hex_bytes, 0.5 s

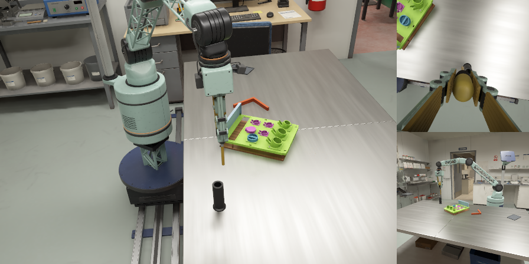R 19 633 910, 3 100 1, 8 1 -100, 34. Base. Camera 1708, -5 57 82, 100 9 0

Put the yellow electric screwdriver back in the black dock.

6F090A9987F47F9831DC4800800800
